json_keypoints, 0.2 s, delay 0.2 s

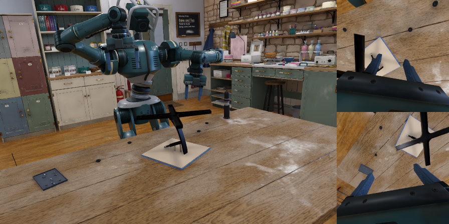R 461 -260 441, 0 1 -100, 50 86 1, 110. L 451 106 242, -14 -9 -99, 44 89 -14, 60. Base. Camera 1445 -602 515, -84 47 -27, 50 86 -6
{"right": {"points": [460.3, -260.8, 560.5, 428.0, -316.2, 440.1, 493.4, -203.9, 441.0]}, "left": {"points": [467.8, 116.0, 360.3, 468.1, 141.1, 236.4, 432.9, 70.5, 247.7]}, "base": [0.0, 0.0, 0.000]}

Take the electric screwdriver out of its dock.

{"right": {"points": [460.0, -260.6, 560.4, 427.9, -316.1, 440.0, 493.2, -203.7, 440.8]}, "left": {"points": [434.8, 211.1, 357.3, 414.6, 231.2, 234.1, 409.7, 152.8, 247.9]}, "base": [-0.2, -0.2, 0.000]}
